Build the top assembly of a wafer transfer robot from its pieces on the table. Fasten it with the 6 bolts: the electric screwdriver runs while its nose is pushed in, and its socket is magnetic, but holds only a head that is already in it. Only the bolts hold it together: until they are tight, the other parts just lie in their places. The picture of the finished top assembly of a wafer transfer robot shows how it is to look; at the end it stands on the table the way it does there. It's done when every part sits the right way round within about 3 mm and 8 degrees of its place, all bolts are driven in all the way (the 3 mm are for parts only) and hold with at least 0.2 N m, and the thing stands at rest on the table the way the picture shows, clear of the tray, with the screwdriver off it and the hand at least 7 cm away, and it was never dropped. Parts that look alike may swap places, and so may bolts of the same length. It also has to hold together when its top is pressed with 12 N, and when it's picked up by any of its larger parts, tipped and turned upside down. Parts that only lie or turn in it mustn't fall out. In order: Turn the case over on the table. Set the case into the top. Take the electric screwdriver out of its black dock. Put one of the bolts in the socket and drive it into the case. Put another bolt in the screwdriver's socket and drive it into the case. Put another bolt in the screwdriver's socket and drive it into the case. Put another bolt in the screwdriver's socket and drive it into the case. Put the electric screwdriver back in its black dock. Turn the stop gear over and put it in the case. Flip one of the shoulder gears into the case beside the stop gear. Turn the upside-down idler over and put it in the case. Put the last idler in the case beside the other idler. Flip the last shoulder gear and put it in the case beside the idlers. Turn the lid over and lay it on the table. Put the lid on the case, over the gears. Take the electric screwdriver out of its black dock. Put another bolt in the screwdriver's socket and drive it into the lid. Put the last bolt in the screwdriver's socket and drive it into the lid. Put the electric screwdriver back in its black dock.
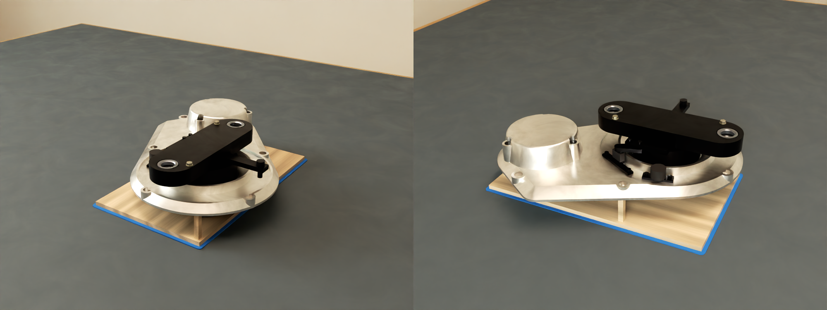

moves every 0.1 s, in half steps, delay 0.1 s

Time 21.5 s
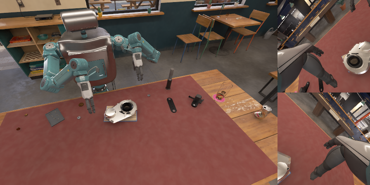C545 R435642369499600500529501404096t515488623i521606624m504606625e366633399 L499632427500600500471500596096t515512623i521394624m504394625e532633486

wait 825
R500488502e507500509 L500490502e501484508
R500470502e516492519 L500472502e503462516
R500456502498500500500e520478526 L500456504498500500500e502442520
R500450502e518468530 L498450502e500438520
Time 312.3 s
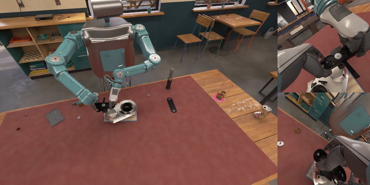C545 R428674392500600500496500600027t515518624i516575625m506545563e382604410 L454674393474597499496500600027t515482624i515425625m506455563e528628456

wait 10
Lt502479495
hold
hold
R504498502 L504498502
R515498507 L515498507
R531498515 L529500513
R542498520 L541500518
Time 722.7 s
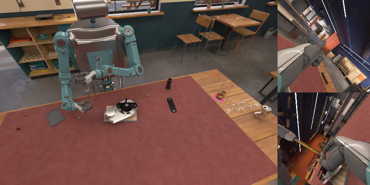C545 R420674400587471541543501410000t517542606i520551607m507545563e345671467 L403619398401492487487504599000t565405579i522460574m505461573e497657471

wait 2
Rt501504498i500497498m500500501
Rt501498499i499502499m500499505
Rt501493501i499508501m500499508
Rt501491502i499509501m500500507
Rt500492501i499508501m500499506
R500502502t500496500m499499505
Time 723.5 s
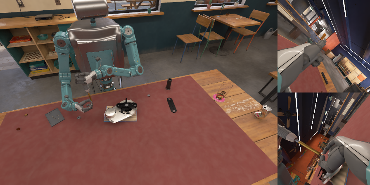C545 R420674399587471541543501410002t518535607i519559608m507544570e345671467 L404619398401492487487504599000t565405579i522460574m505461573e497657471

Ri499501500
hold
R500506496500502502500 L510498501
R497516490499504506500 L526500504
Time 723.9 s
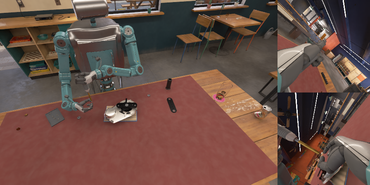C545 R420674400587472541543501409005t518533607i518561608m506543574e345671467 L404619398401492487487504599000t565405579i522460574m505461573e497658471

R507522487497508512500 L548504506
R525522488496512520500 L566510508
R541518493494516526500e493500507 L580514509
R550514496493518530500 L589518512
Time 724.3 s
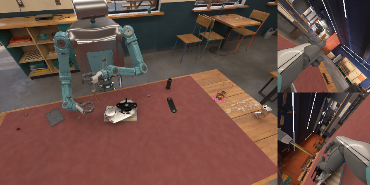C545 R424679397592482535536503407005t518533607i518561608m506543574e346671467 L415621400401492487486504599000t565405579i522460574m505461573e505656474

R556512499493520532500 L595520512
R560510499493520532500 L599524514
R552506500494518528500 L585524511
R540504499494514522500 L563520509
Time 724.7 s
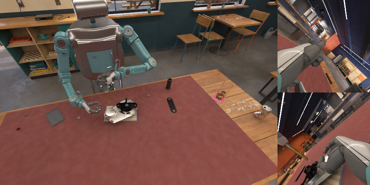C545 R436683396597505523522505403005t518532607i518561608m506543574e344671468 L435626402401492487486504599000t565405579i522460574m505461573e524650483

R532504501495512516500 L548516506
R530504501497510516500e492494479 L544516506
R536500503495510516500 L550522506
R542500502494512518500 L556528505
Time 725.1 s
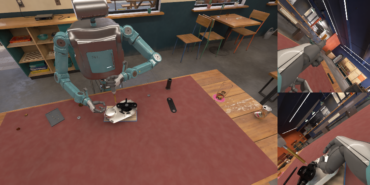C545 R443684396597518514514504401005t518532607i518561608m506543574e341669463 L446629404401491487487504599000t565405579i522460574m505461573e535642488

R540504501496514520500 L556532505
R530506501496512518500 L542532506e517482515
R518506500497510514500 L524526504
R508504499 L508514501
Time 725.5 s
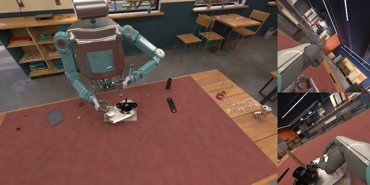C545 R451685396595530505505502400005t518532607i518561608m506543574e357674473 L456636405401491487487504599000t565405579i522460574m505461573e541636493

R504500500
hold
hold
L500498500498500500500
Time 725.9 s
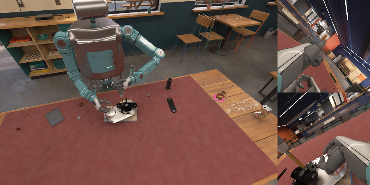C545 R452685396595532503503501400005t518532607i518561608m506543574e361674476 L456637405401492487487504599000t565405579i522460574m505461573e541636493

hold
L500500500
hold
hold
hold
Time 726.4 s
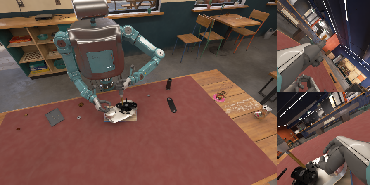C545 R452685396595532503503501400005t518532607i518561608m506543574e361674476 L456637405401491487487505599000t565405579i522460574m505461573e541636493

hold
hold
hold
hold
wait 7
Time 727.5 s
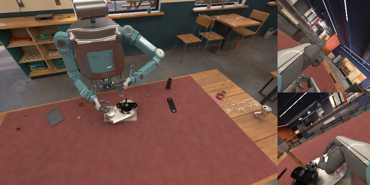C545 R452685396595532503503501400005t518532607i518561608m506543574e361674476 L456637405401491487487505599000t565405579i522460574m505461573e541636493

hold
hold
hold
hold
hold
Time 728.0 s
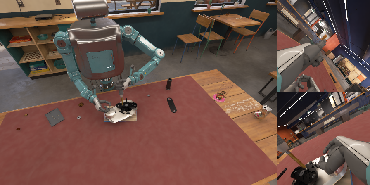C545 R452685396595532503503501400005t518532607i518561608m506543574e361674476 L456637405401491487487505599000t565405579i522460574m505461573e541636493

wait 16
L500502500
L500508502
L500512502
L500514500
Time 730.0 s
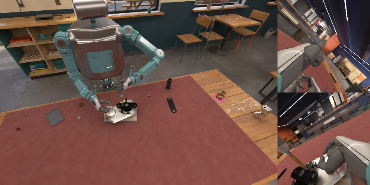C545 R452685396595532503503501400005t518532607i518561608m506543574e361674476 L457639405401491487487505599000t565405579i522460574m505461573e541637493

L500512500
hold
hold
hold
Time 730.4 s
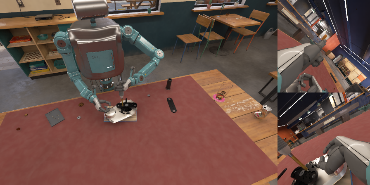C545 R452685396595532503503501400005t518532607i518561608m506543574e361674476 L457640405401491487487505599000t565405579i522460574m505461573e540637494

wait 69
L502500500
hold
L500502500
hold
hold
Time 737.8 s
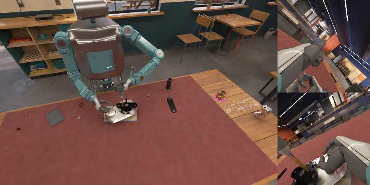C545 R452685396595532503503501400005t518532607i518561608m506543574e361674476 L457641405401491487487505599000t565405579i522460574m505461573e540637494

L500502500
hold
hold
L500500500
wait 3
L500500502
hold
L498500500
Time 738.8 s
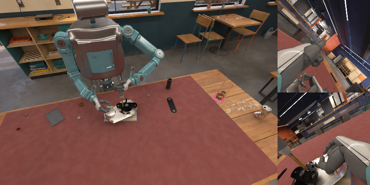C545 R452685396595532503503501400005t518532607i518561608m506543574e361674476 L457641405401491487487505599000t565405579i522460574m505461573e540637494

L498500498
L500498498
L502498498
L502500498
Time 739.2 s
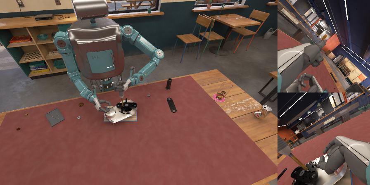C545 R452685396595532503503501400005t518532607i518561608m506543574e361674476 L457641405401492487487505599000t565405579i522460574m505461573e540637493

L500500500
hold
L500500502
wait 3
Le505486492
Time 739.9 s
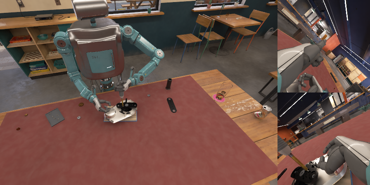C545 R452685396595532503503501400005t518532607i518561608m506543574e361674476 L457641405401491487487505599000t565405579i522460574m505461573e540637494

hold
hold
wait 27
L500498500
L500494500
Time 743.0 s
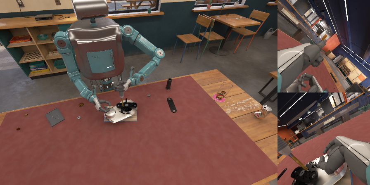C545 R452685396595532503503501400005t518532607i518561608m506543574e361674476 L457641405401491487487505599000t565405579i522460574m505461573e541636493

L500492500
hold
L500496500
hold
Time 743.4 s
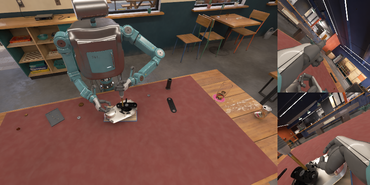C545 R452685396595532503503501400005t518532607i518561608m506543574e361674476 L457640405401491487487505599000t565405579i522460574m505461573e541635493

hold
hold
hold
hold
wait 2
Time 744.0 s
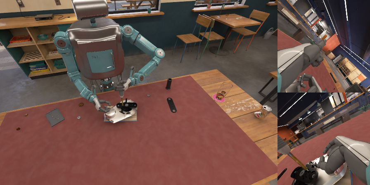C545 R452685396595532503503501400005t518532607i518561608m506543574e361674476 L457640405401491487487505599000t565405579i522460574m505461573e541635493

hold
hold
hold
hold
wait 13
